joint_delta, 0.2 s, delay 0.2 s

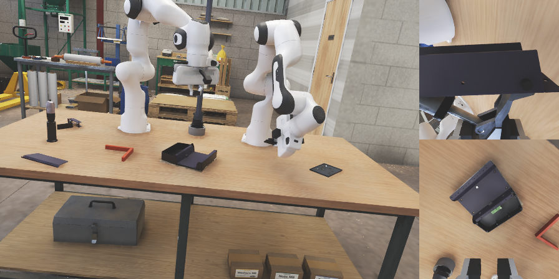R joints 63 1 -24 119 3 60 7, 483 -8 323, -2 3 -100, 50 -86 -4, 16. L joints 20 20 -30 131 22 83 -106, 416 376 127, -66 -37 -65, 69 3 -72, 27. Camera 1781 46 527, -95 2 -30, -1 99 10

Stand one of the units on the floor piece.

L504546552419560597414473
